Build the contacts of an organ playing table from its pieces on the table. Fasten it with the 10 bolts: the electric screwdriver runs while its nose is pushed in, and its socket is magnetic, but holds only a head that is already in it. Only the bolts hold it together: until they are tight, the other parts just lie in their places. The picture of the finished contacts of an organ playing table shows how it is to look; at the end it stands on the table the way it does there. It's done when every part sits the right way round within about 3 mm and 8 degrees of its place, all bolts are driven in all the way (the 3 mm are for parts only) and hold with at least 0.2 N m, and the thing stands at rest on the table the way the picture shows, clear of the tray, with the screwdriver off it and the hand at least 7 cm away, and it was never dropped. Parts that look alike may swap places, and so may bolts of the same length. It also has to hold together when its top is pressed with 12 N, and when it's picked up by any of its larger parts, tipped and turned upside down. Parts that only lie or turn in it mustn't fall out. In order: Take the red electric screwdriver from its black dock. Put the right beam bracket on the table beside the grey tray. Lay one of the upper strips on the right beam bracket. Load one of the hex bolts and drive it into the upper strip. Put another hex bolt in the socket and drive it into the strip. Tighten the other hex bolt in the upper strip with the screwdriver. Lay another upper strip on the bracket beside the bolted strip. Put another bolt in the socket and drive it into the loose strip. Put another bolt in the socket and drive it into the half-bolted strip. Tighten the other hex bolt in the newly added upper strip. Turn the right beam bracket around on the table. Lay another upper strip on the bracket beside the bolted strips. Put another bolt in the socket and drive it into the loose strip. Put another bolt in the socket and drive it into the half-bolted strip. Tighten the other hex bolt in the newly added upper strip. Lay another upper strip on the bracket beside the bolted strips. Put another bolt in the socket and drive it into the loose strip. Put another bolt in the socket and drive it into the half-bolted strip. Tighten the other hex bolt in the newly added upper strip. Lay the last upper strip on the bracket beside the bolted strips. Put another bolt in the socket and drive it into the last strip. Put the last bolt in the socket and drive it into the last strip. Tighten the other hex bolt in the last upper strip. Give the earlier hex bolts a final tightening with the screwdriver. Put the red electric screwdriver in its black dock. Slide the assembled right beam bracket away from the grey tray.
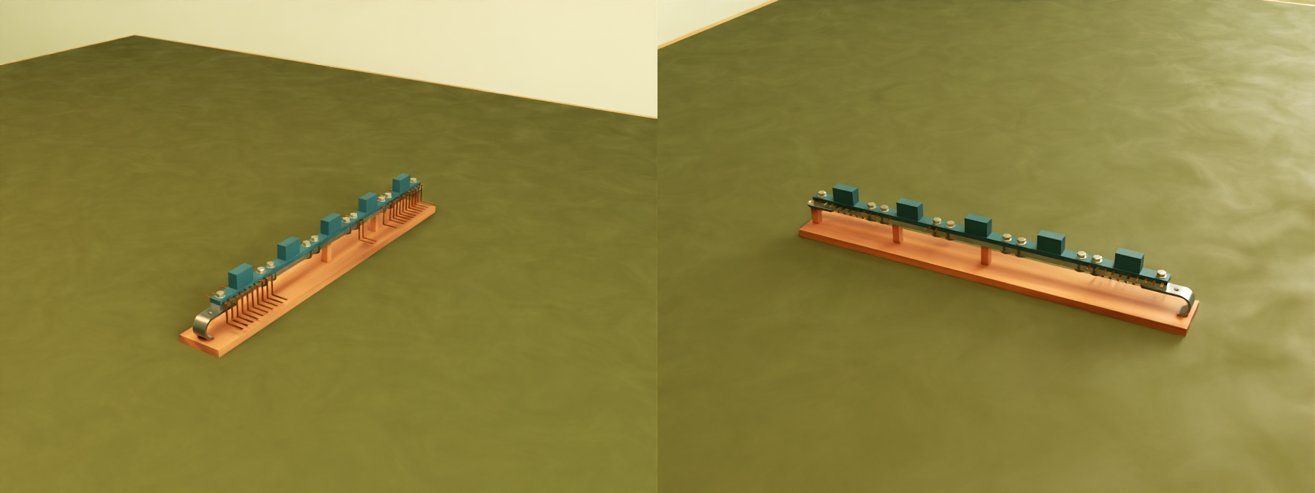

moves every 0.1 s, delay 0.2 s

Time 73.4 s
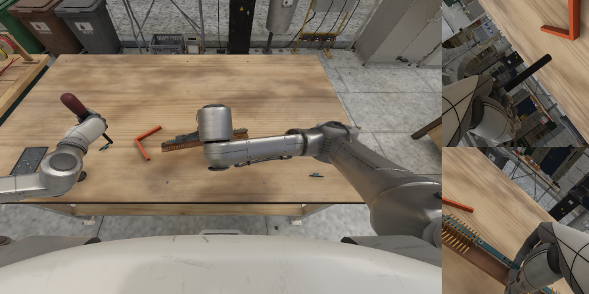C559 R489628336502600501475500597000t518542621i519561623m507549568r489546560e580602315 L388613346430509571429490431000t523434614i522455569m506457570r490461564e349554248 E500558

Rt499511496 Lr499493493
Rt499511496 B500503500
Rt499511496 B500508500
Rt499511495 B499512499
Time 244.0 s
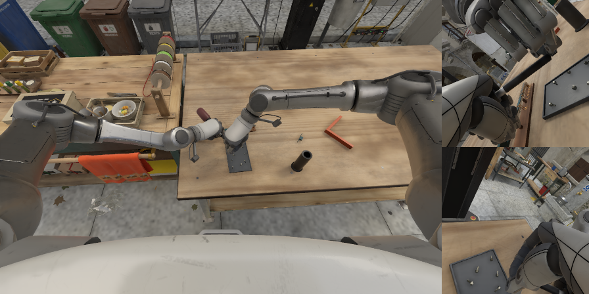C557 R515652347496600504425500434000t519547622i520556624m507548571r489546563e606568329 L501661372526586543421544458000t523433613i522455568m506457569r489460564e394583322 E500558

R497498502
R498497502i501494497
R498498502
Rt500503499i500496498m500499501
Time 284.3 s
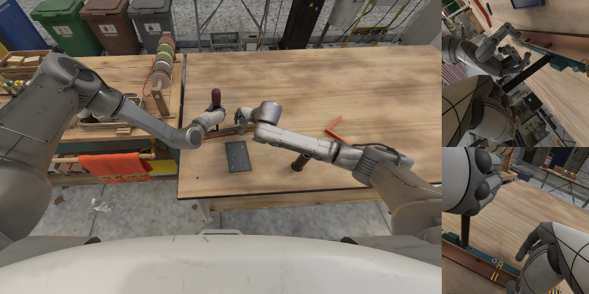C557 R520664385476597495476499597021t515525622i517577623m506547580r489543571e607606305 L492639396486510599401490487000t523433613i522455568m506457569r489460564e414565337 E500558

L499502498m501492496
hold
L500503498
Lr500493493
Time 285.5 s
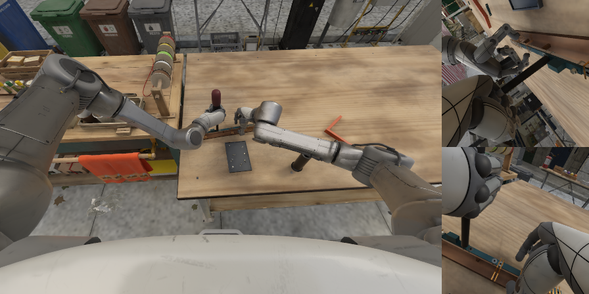C557 R520664385476597495476499597021t515525622i517577623m506547580r489543571e607606305 L492640396486510599401490487000t523433613i522455568m506457569r490460564e414566337 E500558

hold
hold
hold
L499502499501500500500
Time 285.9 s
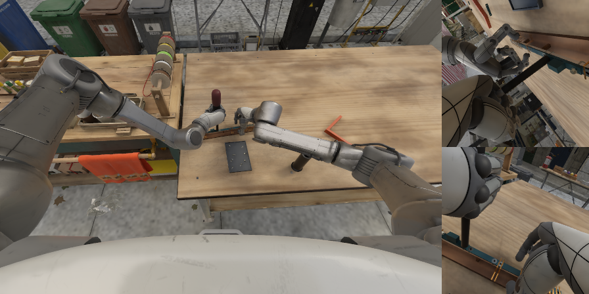C557 R520664385476597495476499597021t515525622i517577623m506547580r489543571e607606305 L492640396486510599401490487000t523433613i522455568m505457569r490460563e414566337 E500558

hold
hold
hold
hold
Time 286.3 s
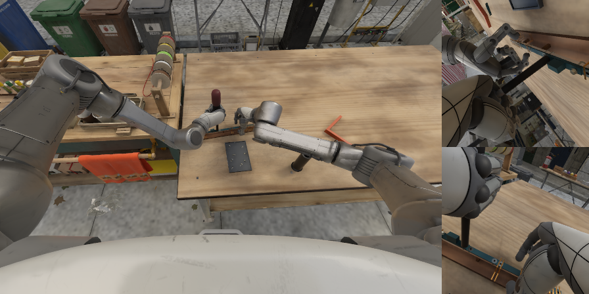C557 R520664385476597495476499597021t515525622i517577623m506547580r489543571e607606306 L492640397486510598401490487000t523433613i522455568m505457569r490460564e414566337 E500558

Lm501492497r499493494
hold
hold
L500502498
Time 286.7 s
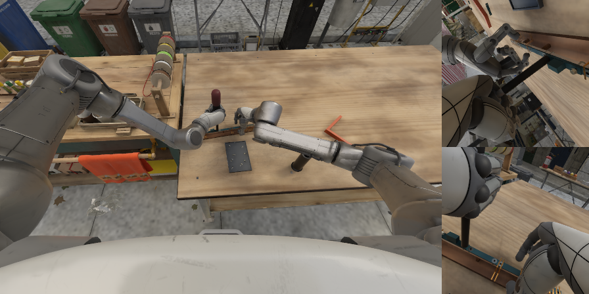C557 R520664385476597495476499597021t515525622i517577623m506547580r489543571e607606306 L492640397486510598401490487000t523433613i522455568m506457569r490460564e414566337 E500558

hold
L500501498
L500500498
L499499499
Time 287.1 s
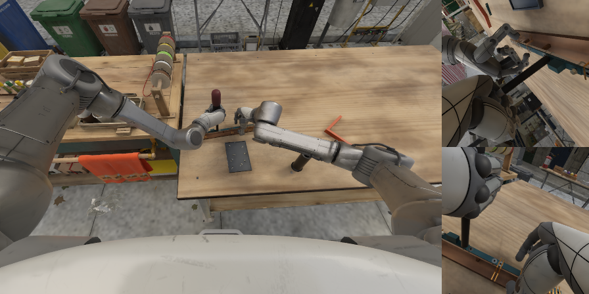C557 R520664385476597495476499597021t515525622i517577623m506547580r489543571e607606305 L492640396486510598401490487000t523433613i522455568m506457569r489460564e414566337 E500558

L499499499
L500499498
L500499498m499492496
L500499499
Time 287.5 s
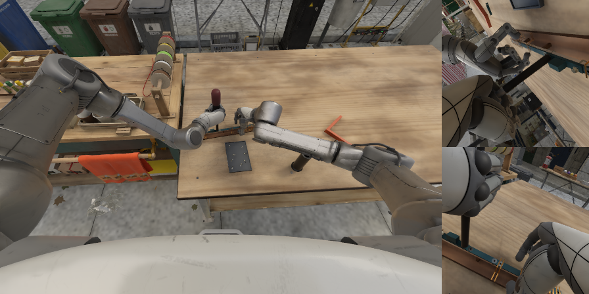C557 R520664385476597495476499597021t515525622i517577623m506547580r489543571e607606305 L492639396486510598401490487000t523433613i522455568m506457569r489460564e414566337 E500558

hold
hold
hold
hold
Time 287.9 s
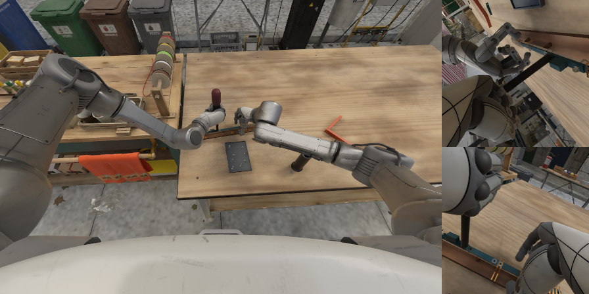C557 R520664385476597495476499597021t515525622i517577623m506547580r489543571e607606305 L492639396486509599401490487000t523433613i522455568m505457569r489460564e414566337 E500558

hold
hold
hold
hold
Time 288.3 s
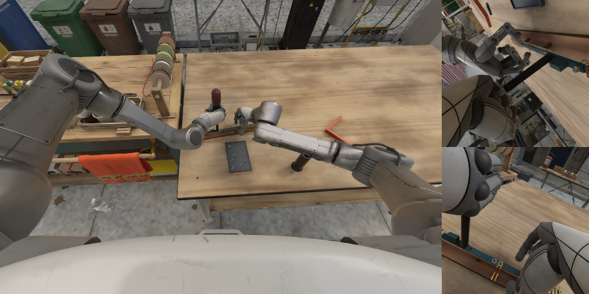C557 R520664385476597495476499597021t515525622i517577623m506547580r489543571e607606305 L492639396486509599401490487000t523433613i522455568m505457569r489460564e414566337 E500558

Lm501492496
hold
hold
Lr500493493
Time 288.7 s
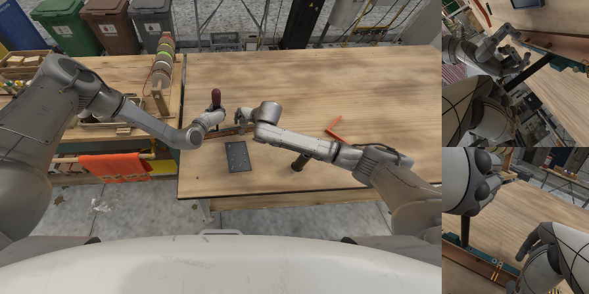C557 R520664385476597495476499597021t515525622i517577623m506547580r489543571e607606305 L492639396486509599401490487000t523433613i522455568m506457569r489460564e414566337 E500558

hold
Lm500492495
hold
hold
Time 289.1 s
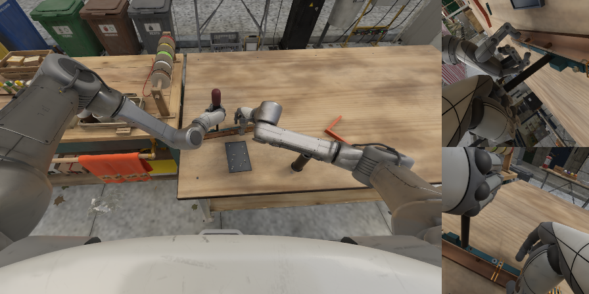C557 R520664385476597495476499597021t515525622i517577623m506547580r489543571e607606305 L492639396486509599401490487000t523433613i522455568m506457569r490460564e414566337 E500558

hold
Lr499493493
Lm499492496
hold
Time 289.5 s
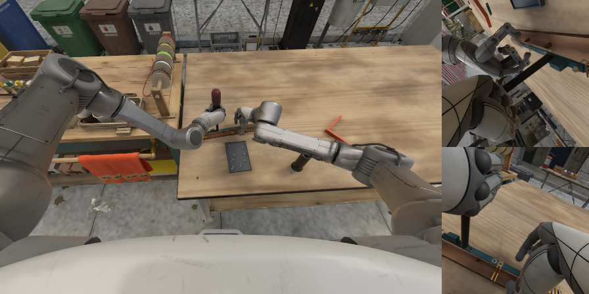C557 R520664385476597495476499597021t515525622i517577623m506547580r489543571e607606305 L492639396486509599401490487000t523433613i522455568m506457569r490460564e414566337 E500558

hold
hold
hold
hold
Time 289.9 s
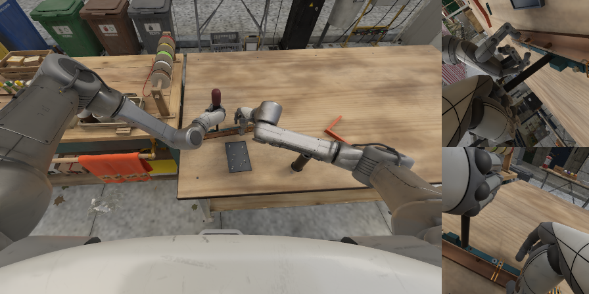C557 R520664385476597495476499597021t515525622i517577623m506547580r489543571e607606305 L492639396486509599401490487000t523433613i522455568m505457569r489460564e414566337 E500558

hold
hold
hold
hold
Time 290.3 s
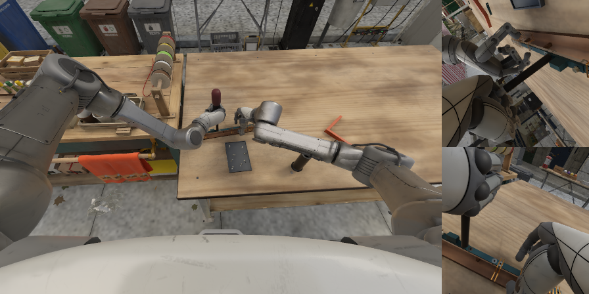C557 R520664385476597495476499597021t515525622i517577623m506547580r489543571e607606305 L492639396486509599401490487000t523433613i522455568m505457569r489460564e414566337 E500558

Lm501492496
hold
hold
hold
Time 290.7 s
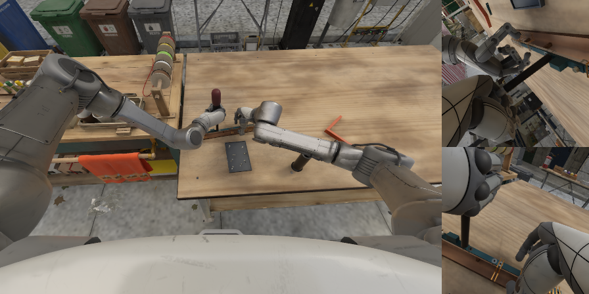C557 R520664385476597495476499597021t515525622i517577623m506547580r489543571e607606305 L492639396486509599401490487000t523433613i522455568m506457569r489460564e414566337 E500558

hold
hold
hold
Lm499492496
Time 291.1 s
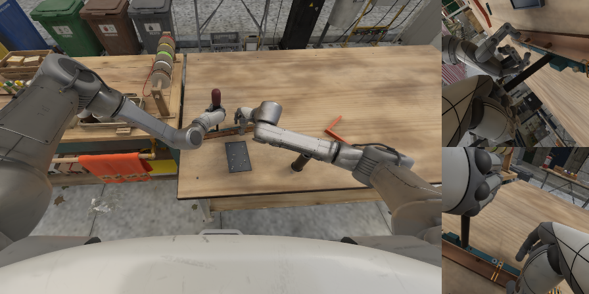C557 R520664385476597495476499597021t515525622i517577623m506547580r489543571e607606305 L492639396486509599401490487000t523433613i522455568m506457569r489460564e414566337 E500558

hold
hold
hold
hold
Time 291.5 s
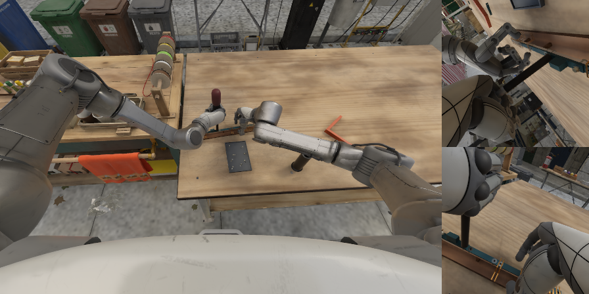C557 R520664385476597495476499597021t515525622i517577623m506547580r489543571e607606305 L492639396486509599401490487000t523433613i522455568m506457569r489460564e414566337 E500558

hold
hold
L499499499
L498499499501500499500
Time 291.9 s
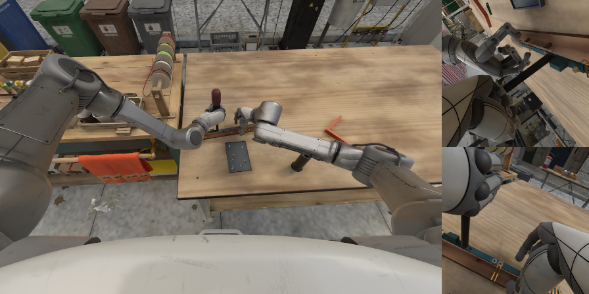C557 R520664385476597495476499597021t515525622i517577623m506547580r489543571e607606305 L492639396486509599401490487000t523433613i522455568m506457569r489460564e414566337 E500558

L496500498501500496500
L493500497502500493500m501492496
L490501497503500490500e494511495
L489501497503500488500
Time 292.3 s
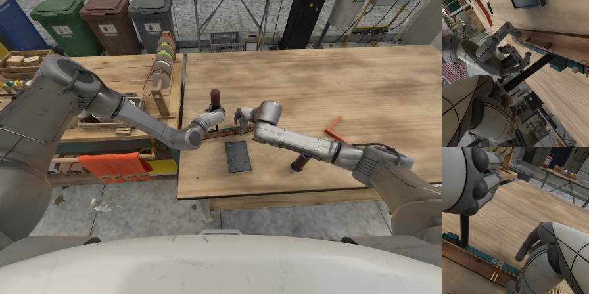C557 R520664385476597495476499597021t515525622i517577623m506547580r489543571e607606305 L491639396486509599401493486000t523433613i522455568m506457569r489460564e413567337 E500558

L489502496503500487500m500492496
L488503497504500487500
L488503496504501487500
L489504497504501487500
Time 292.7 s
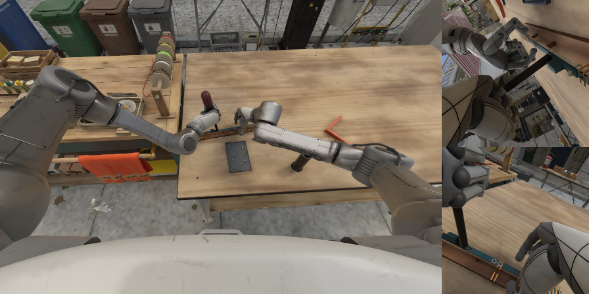C557 R520664385476597495476499597021t515525622i517577623m506547580r489543571e607606305 L487639395487508599402510486000t523433613i522455568m506457569r489460564e409572334 E500558

L490504497503500488500e500514494
L492503497503500491500
L495502498502500494500m499492496
L497500498501500496500
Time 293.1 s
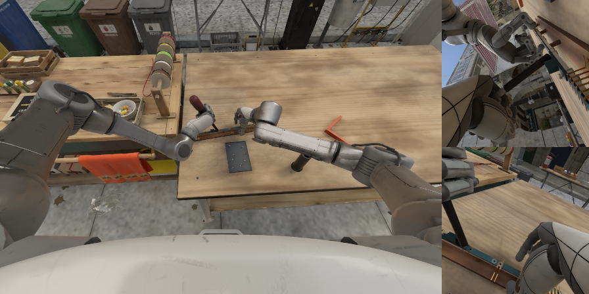C557 R520664385476597495476499597021t515525622i517577623m506547580r489543571e607606305 L483641394488507599405530487000t523433613i522455568m506457569r489460564e406578330 E500558

R500499499 L498497499
L499495499
L499493499
L499493499
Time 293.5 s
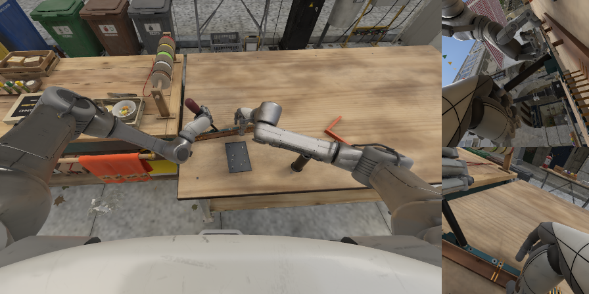C557 R520664384476597495476499597021t515525622i517577623m506547580r489543571e607607305 L481642394489505599408537488000t523433613i522455568m506457569r489460564e405580329 E500558

L499494499
L499495499
hold
Lr499493494
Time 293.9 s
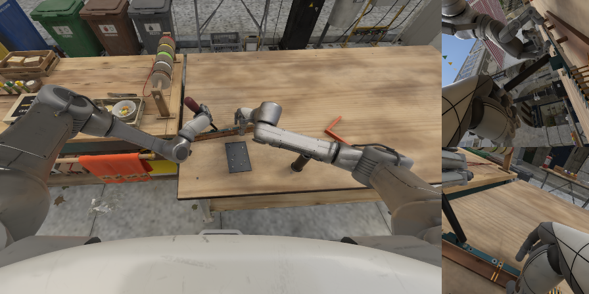C557 R520664384476597495476499597021t515525622i517577623m506547580r489543571e607607305 L481640394489505599408536488000t523433613i522455568m506457569r489460564e404579329 E500558

Lm500492496
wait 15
Lm501492496r500493493
hold
hold
hold
hold
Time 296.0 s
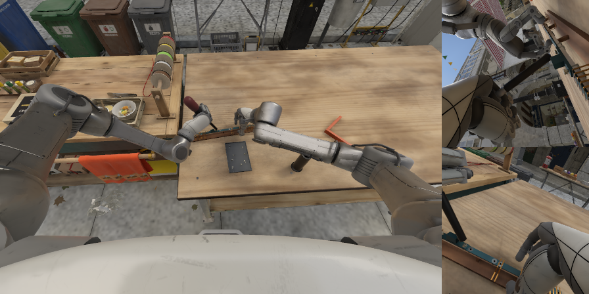C557 R520664384476597495476499597021t515525622i517577623m506547580r489543571e607607305 L481640394489505599408536488000t523433613i522455568m507457569r490460564e404579329 E500558

Lm499492496
hold
hold
Lr499493493
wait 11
Lr499493494
hold
hold
hold
hold
Li499499498
hold
Lr499493493
hold
hold
hold
hold
Li500500497
L500498499499500501500
L501494499499500504500
L502489499498500508500
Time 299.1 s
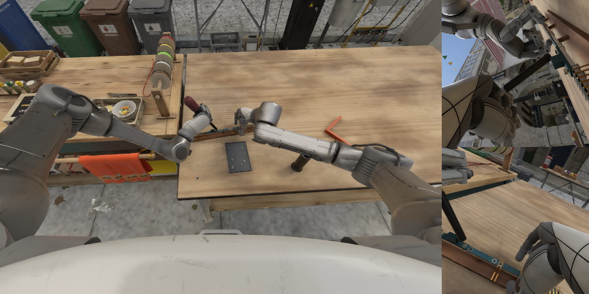C557 R520664384476597495476499597021t515525622i517577623m506547580r489543571e607607305 L481640394489505599408536488000t523433613i522455569m506457569r489460564e404579329 E500558

L501486498496500514500i500499497e497475508
L500485498495500520500
L500491499494500522500
L501497499495501521500e505476508
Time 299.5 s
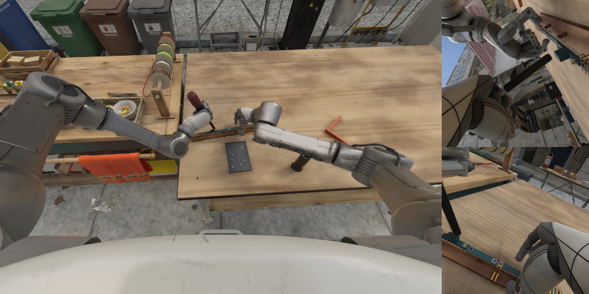C557 R520664384476597495476499597021t515525622i517577623m506547580r489543571e607607305 L481635394488506599403520487000t523433613i522455568m506457569r489460564e403572331 E500558

L501502499496501516500
L502505500497500509500e503499502
Re500498503 L502505499498500504500
L500502499r500493493e497509496
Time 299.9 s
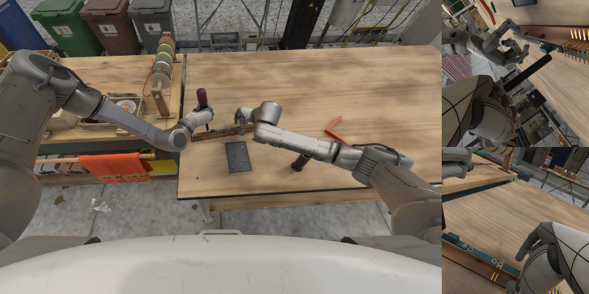C557 R520664384476597495476499597021t515525622i517577623m506547580r489543571e607607305 L481635394487508599401492487000t523433613i522455568m506457569r489460564e404562334 E500558

L500500499
hold
hold
hold
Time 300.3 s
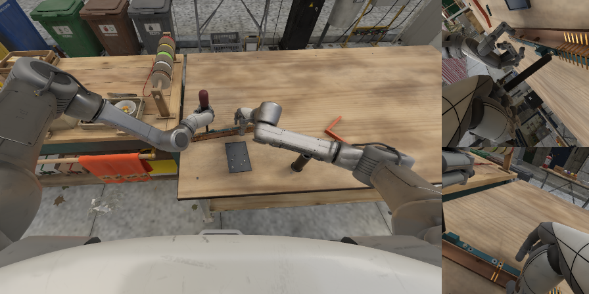C557 R520664384476597495476499597021t515525622i517577623m506547580r489543571e607606305 L481637394487508599401490487000t523433613i522455568m506457569r490460564e403565333 E500558

hold
hold
Lr499493493
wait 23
Lm501492496
hold
hold
Lm500492496
hold
hold
Lm499492496
hold
hold
hold
hold
hold
hold
hold
hold
hold
hold
hold
hold
hold
hold
hold
Li499499497
hold
Lr499493492
hold
hold
Li500499497
hold
hold
hold
hold
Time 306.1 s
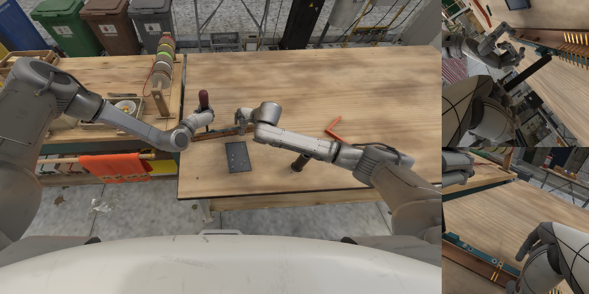C557 R520664384476597495476499597021t515525622i517577623m506547580r489543571e607606305 L481637394487508599401490488000t523433613i522455568m506457569r489460564e403565333 E500558

Lr500493493
hold
hold
Lr499493493
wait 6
Lm501492496
Li500499497
hold
hold
hold
Lm499492496r499493494
hold
L500499498499499499500
L499499497
hold
L500499499
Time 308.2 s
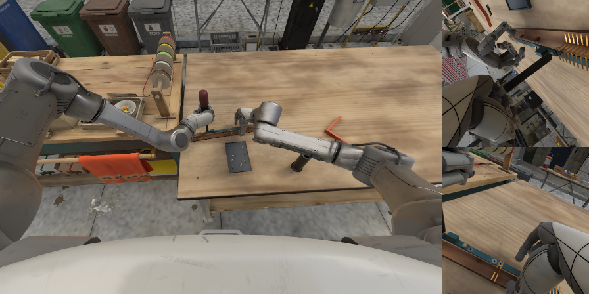C557 R520664384476597495476499597021t515525622i517577623m506547580r489543571e607606305 L481638394486509599401490487000t523433613i522455568m506457569r489460564e403565333 E500558

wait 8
Lr500493493
hold
hold
hold
hold
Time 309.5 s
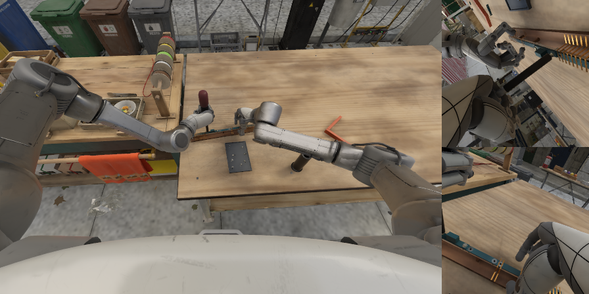C557 R520664384476597495476499597021t515525622i517577623m506547580r489543571e607606305 L481638393486509599401490487000t523433613i522455568m506457569r489460564e402566333 E500558

hold
hold
Lr499493493
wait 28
Lm500492495
hold
hold
hold
hold
Lm500492496
hold
hold
hold
hold
Lr499493493
hold
hold
hold
hold
hold
hold
hold
hold
hold
hold
hold
hold
hold
hold
hold
hold
hold
hold
hold
hold
hold
hold
hold
Li499498497
hold
L500499498500500500500
hold
Lm499492496
L500500499
hold
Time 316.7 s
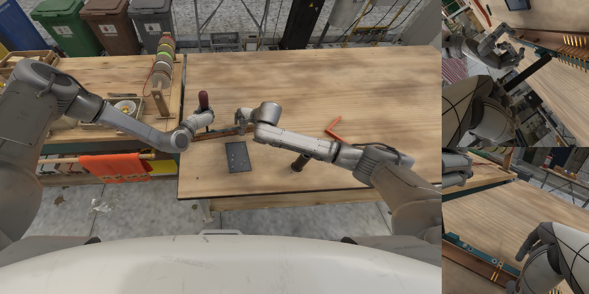C557 R520664384476597495476499597021t515525622i517577623m506547580r489543571e607606305 L481638393486508599401490487000t523433613i522455568m506457569r489460564e403566333 E500558

Li500499497
L500500499r500493493
hold
hold
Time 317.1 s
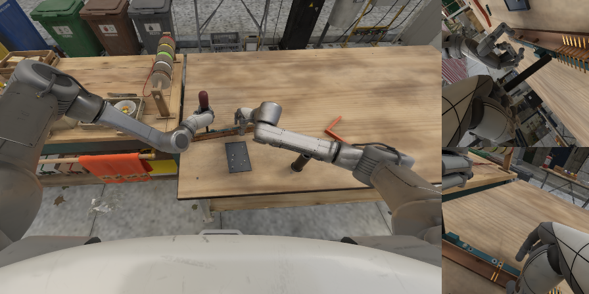C557 R520664384476597495476499597021t515525622i517577623m506547580r489543571e607606305 L481638393486508599401490487000t523433613i522455568m505457569r489460564e403566333 E500558

L500501499
Lm500492496
Li500499497
hold
